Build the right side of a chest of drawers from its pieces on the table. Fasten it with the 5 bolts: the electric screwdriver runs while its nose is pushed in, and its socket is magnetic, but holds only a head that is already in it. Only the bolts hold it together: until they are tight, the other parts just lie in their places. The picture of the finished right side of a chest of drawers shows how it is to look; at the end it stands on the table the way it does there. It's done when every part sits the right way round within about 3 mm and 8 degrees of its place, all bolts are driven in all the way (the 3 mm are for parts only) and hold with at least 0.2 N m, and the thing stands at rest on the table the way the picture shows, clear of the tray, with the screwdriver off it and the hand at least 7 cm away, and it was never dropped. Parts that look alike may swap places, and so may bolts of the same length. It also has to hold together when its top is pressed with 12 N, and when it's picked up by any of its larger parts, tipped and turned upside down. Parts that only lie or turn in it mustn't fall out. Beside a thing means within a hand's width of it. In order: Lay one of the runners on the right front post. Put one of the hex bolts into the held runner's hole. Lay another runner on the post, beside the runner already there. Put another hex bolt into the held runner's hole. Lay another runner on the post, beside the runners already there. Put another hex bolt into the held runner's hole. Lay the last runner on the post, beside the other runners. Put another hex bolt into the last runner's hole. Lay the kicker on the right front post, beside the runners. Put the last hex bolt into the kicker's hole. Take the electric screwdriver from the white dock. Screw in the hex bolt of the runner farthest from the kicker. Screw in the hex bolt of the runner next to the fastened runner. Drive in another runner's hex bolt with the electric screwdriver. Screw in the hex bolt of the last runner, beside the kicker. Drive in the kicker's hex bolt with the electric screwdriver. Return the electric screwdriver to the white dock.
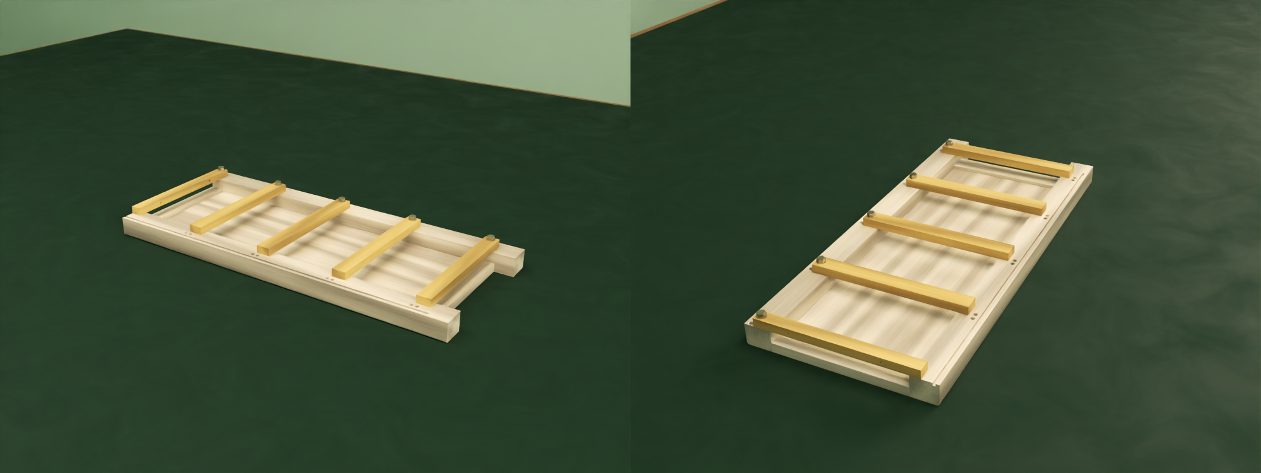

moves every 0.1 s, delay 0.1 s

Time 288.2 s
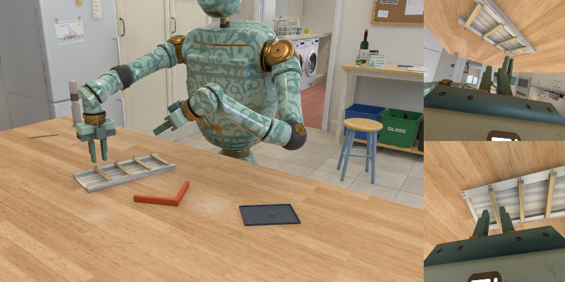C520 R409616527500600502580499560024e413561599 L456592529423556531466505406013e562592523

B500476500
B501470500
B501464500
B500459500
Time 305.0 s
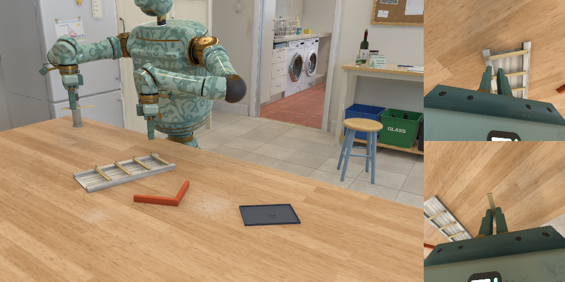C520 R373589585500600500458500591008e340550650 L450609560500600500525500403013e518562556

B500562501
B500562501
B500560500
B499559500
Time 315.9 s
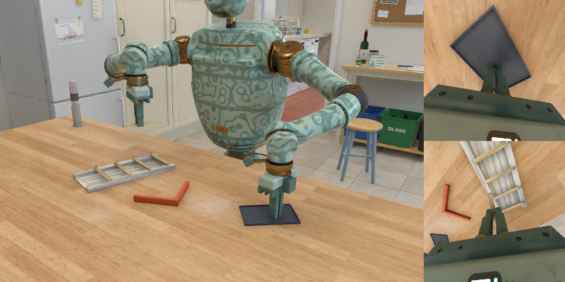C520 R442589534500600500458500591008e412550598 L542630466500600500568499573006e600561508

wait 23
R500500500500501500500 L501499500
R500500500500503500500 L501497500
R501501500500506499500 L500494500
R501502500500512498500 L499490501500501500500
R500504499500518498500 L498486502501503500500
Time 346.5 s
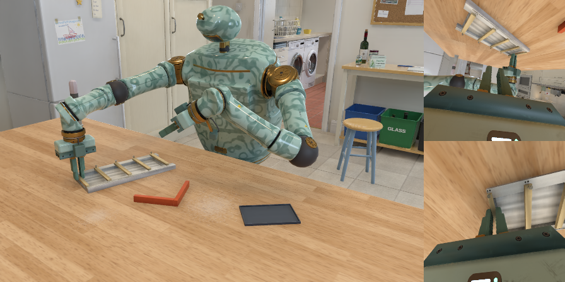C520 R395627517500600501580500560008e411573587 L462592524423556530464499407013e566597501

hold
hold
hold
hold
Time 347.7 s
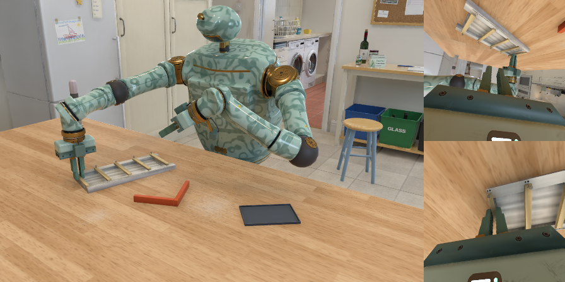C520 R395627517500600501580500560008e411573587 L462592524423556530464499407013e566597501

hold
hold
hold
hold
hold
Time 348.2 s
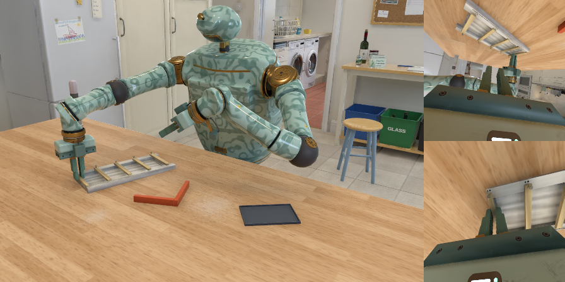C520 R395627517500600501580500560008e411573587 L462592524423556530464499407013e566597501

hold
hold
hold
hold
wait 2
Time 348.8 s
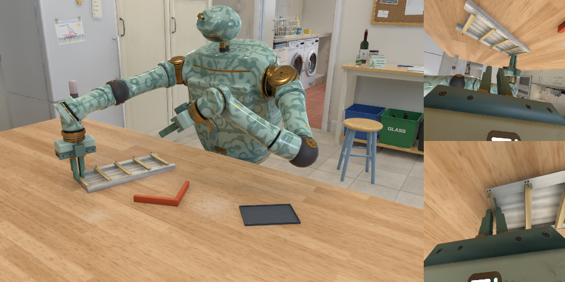C520 R395627517500600501580500560008e411573587 L462592524423556530464499407013e566597501

hold
hold
hold
hold
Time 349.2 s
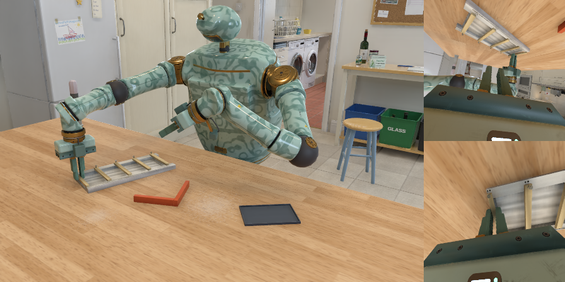C520 R395627517500600501580500560008e411573587 L462592524423556530464499407013e566597501

hold
hold
hold
hold
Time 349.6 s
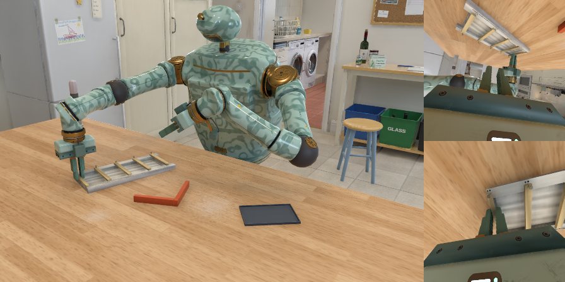C520 R395627517500600501580500560008e411573587 L462592524423556530464499407013e566597501

hold
hold
hold
R500502501500500500514
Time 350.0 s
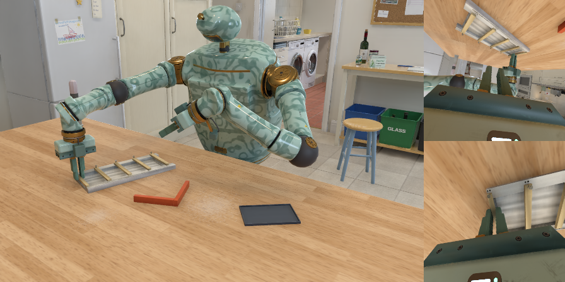C520 R395627517500600501580500560008e411573587 L462592524423556530464499407013e566597501

R500501501500500500510
R500500500
hold
R501499500500500500506
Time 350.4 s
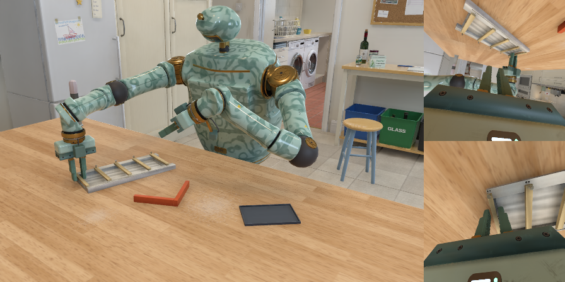C520 R395628517500600501580500560018e411573587 L462592524423556530464499407013e566597501

hold
R500499501
R500499501
hold
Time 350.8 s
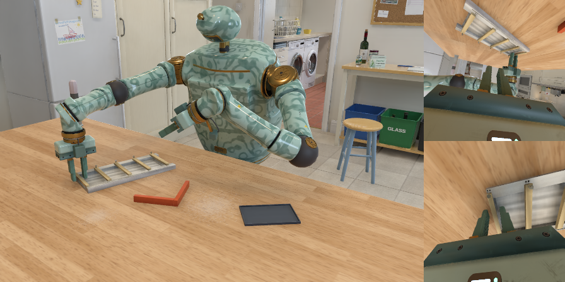C520 R395628517500600501580499560024e411573587 L462592524423556530464499407013e566597501

R501496500
R501492500
R500487501
R500481501
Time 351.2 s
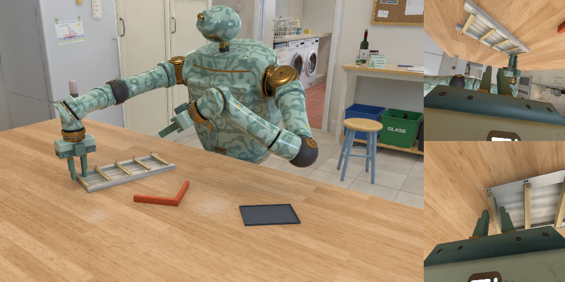C520 R395626517500600501580499560024e411572587 L462592524423556530464499407013e566597501

R500474501
R500468500
R499462499
R500459499
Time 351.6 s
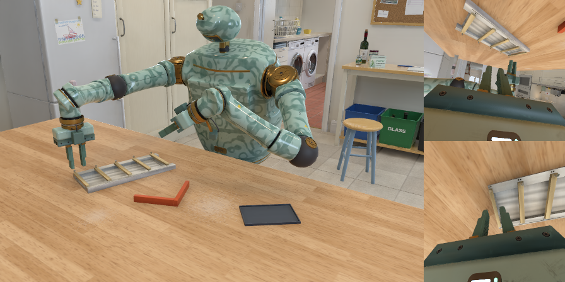C520 R395615517500600500580500560024e410567587 L462592524423556530464499407013e566597501

R501458500
R501461501
R500468501
R500475501
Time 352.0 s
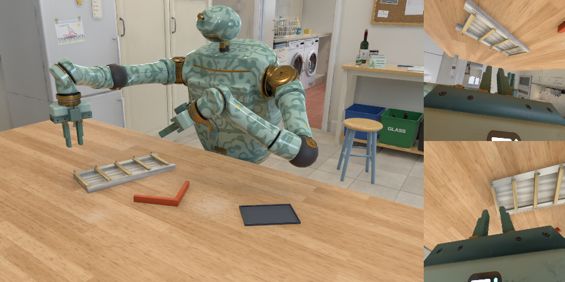C520 R395597517500600501580500560024e412557585 L462592524423556530464499407013e566597501

R501483501
R500490501
R500495501
hold
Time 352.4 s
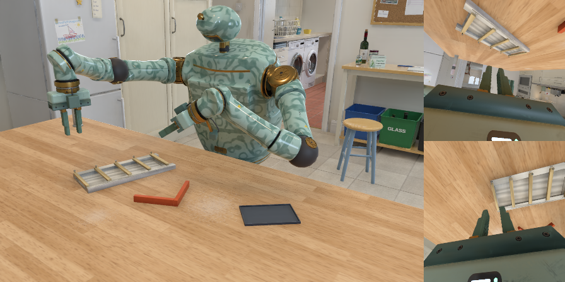C520 R395589517500600501580499560024e414552584 L462592524423556530464499407013e566597501

hold
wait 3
B499498500
B498493500
B497487500
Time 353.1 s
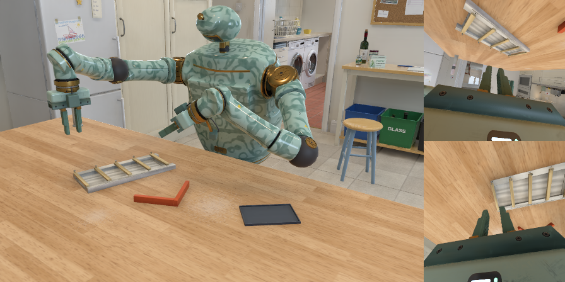C520 R395589517500600501580499560024e413552584 L462592524423556530464499407013e566597501

B496481500
B495475499
B493470499
B492465500
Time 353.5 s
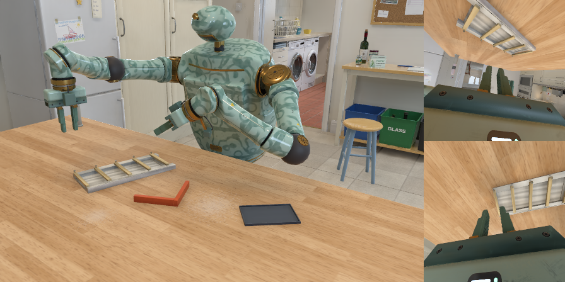C520 R389589523500600501580499560024e408552590 L456592530423556530464499407013e560597507

B491460500
B489455499
B488451499
B488448499
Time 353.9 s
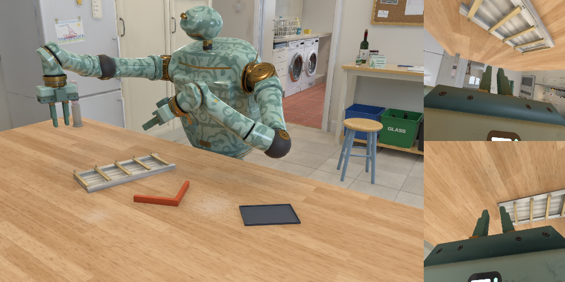C520 R377589537500600501580499560024e396552605 L444592544423556530463499407013e548597521

B488445499
B487442499
B486439499
B485438499
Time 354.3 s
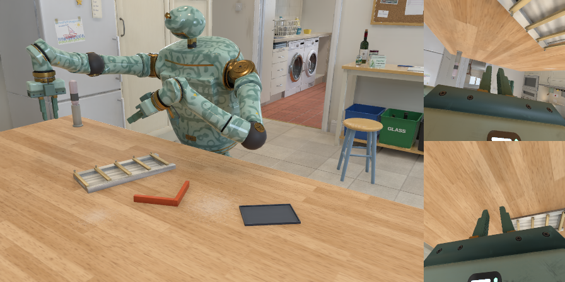C520 R361589557500600501580499560024e380552624 L427592563423556530463499407013e532597540

B485437499
B486438499
L500500500 B486438499
B486438499
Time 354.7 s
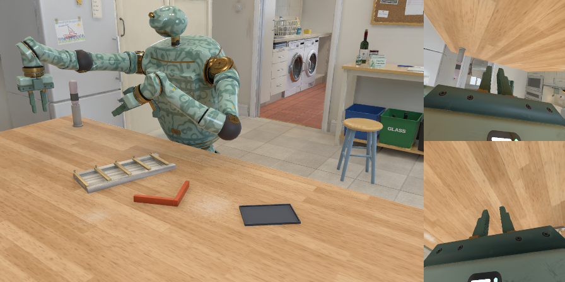C520 R342589579500600501580499559024e361552646 L409592585423556530463499407013e513597561

B486440499
B486442499
B487444499
B488448499
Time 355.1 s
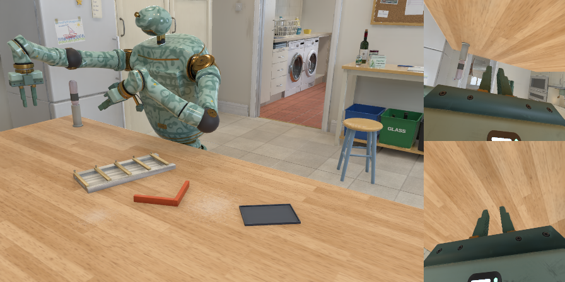C520 R324589601500600501581499559024e343552667 L390592607423556531463499407013e494597583

B489452499
B490455500
B491459500
B492464499
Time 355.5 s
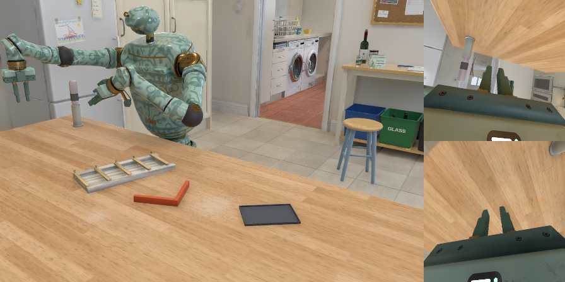C520 R309589618500600501581499559024e328552685 L375592624423556531462499407013e480597600

B493469499
B494475500
B495481500
B497486500
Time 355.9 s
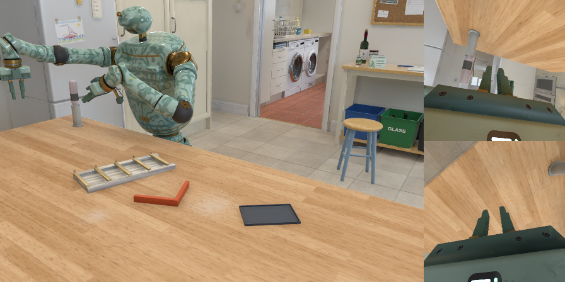C520 R299589629500600501581499559024e319552696 L366592635423556531462499407013e470597611

B498492500
hold
hold
hold
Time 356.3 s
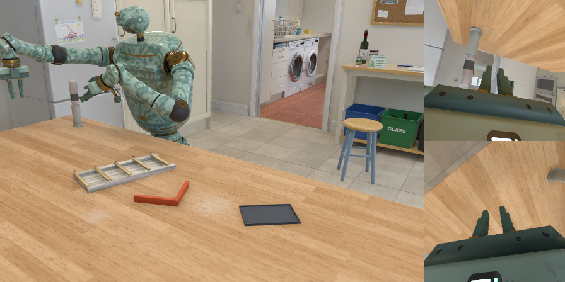C520 R296589633500600501581499559024e316552699 L363592639423556531462499407013e467597614

hold
hold
hold
hold
hold
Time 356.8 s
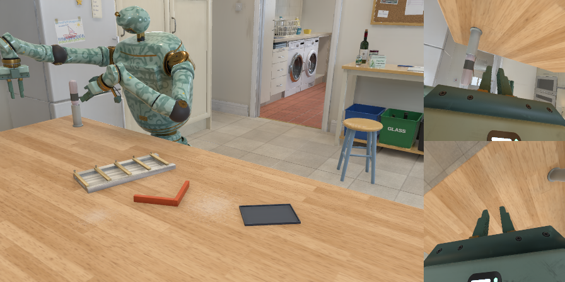C520 R297589633500600501581499559024e316552699 L363592638423556531462499407013e467597614

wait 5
R500499501500500500504
R500498503
R500497507499500499500
R500495515497500498503
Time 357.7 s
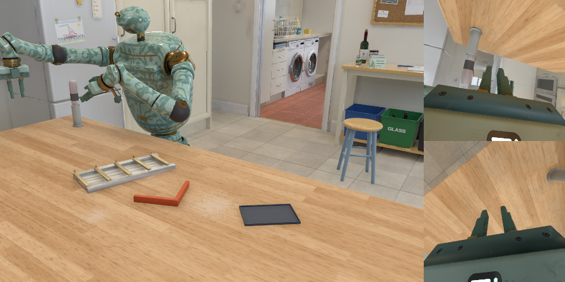C520 R297589633500600501581499559028e316552700 L363592638423556531462499407013e467597614

R500492523496500497511
R501489531495499495500
R503487538493499494511
R506486542492499493500
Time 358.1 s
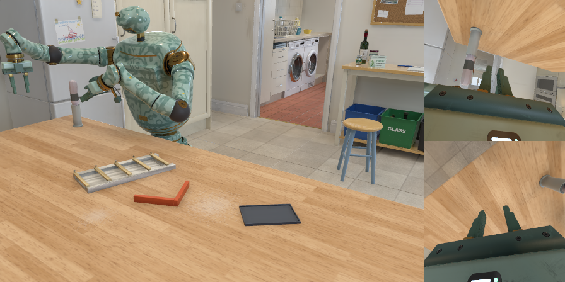C520 R297585644505600493580500559050e305554713 L363592638423556531462499407013e467597614

R511486542492499493510
R517487540492499492500
R524487537492499491511
R530487532491499491500
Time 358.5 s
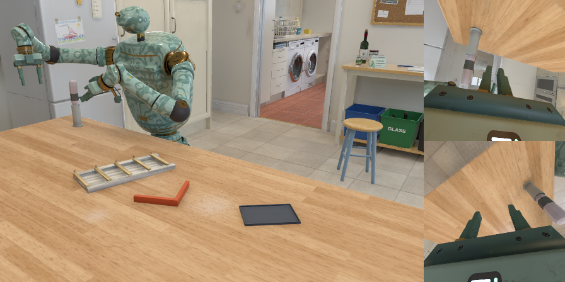C520 R302580662515597480580500560071e294556736 L363592638423556531462499407013e468597614

R536488526491499492510
R542490521492499492500
R547492517492499492506
R546495513493499493500
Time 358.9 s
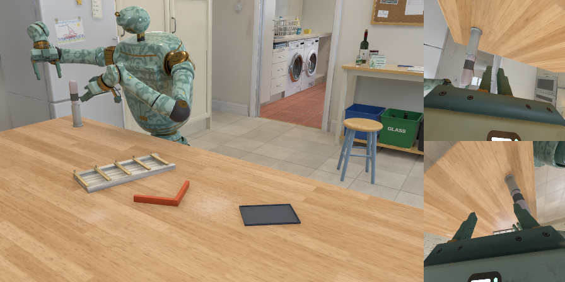C520 R319575672526591467579500561087e292559752 L363592638423556531462499407013e468597614

R541499508494499494500
R532502503495499496500
R523503499497499497500
R514503498
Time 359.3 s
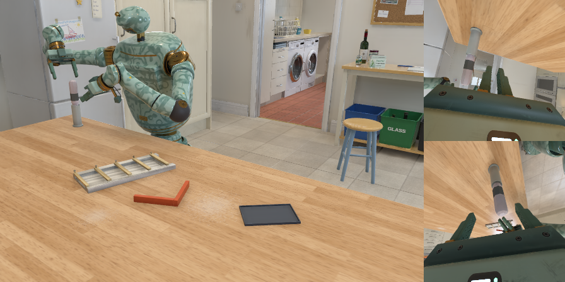C520 R335575675531586460579500561087e292561756 L363592638423556531462499407013e467597614

R507504498499499499506
hold
R501500500500500500496
hold
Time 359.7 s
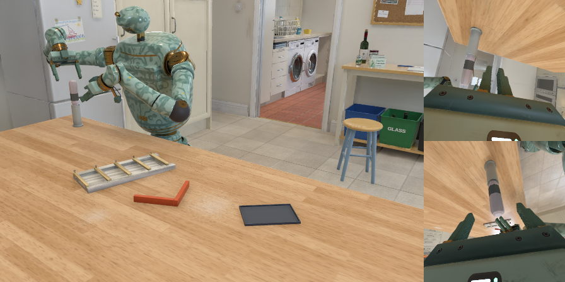C520 R337577674533585459578500562093e292563755 L363592638423556531462499407013e467597614

hold
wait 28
R501501500500499500496
R502504500500497499500
R502507500499495499490
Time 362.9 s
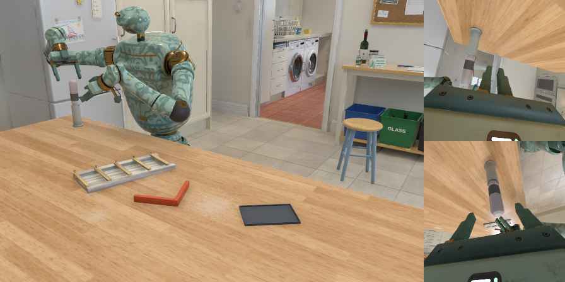C520 R338577674533585459578499562085e292563755 L363592638423556531462499407013e467597614

R503513499499492500500
R506518498500491500492
R508520495500493500500e502516491
R509520493500496500491
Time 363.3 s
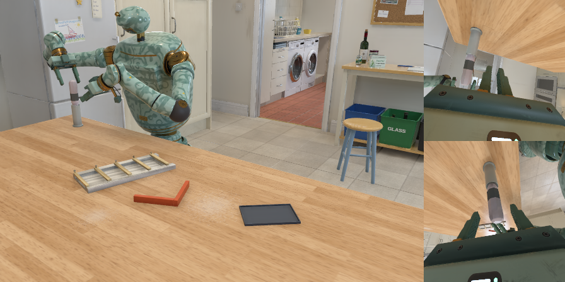C520 R339583674538585463571499571067e292567754 L363592638423556531462499407013e467597614

R509519493
R509517493500500500491
R508514494
R507511496500500500497
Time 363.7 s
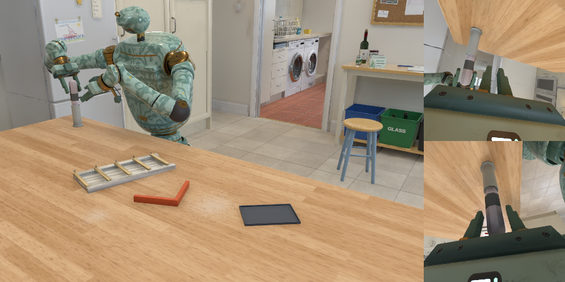C520 R343591670539585465568499573049e293573750 L363592638423556531462499407013e467597614

R504507498
R502503499
R501501500
hold
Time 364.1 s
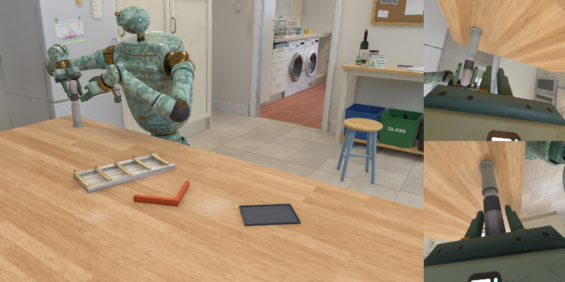C520 R345595669540585465568499573046e293575748 L363592638423556531462499407013e467597614

hold
R500499500500501500460
R500499500500501500460
R500499501500500500460
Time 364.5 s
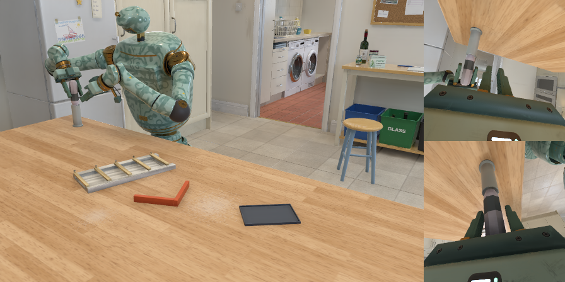C520 R345595669539585464569499573046e293576748 L363592638423556531462499407013e467597614

hold
hold
hold
R501500501500500500490
R501500501500500500490
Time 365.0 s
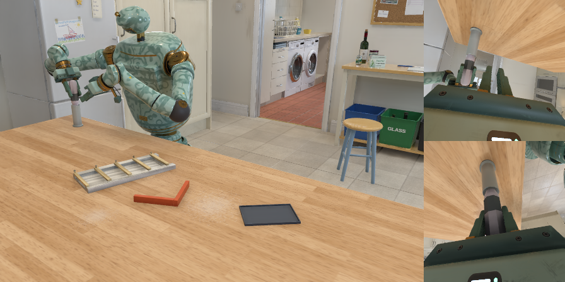C520 R344595669539585464569499573033e293575748 L363592638423556531462499407013e467597614

R501500501500500500490
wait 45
R501499501
R501497501
R501494500
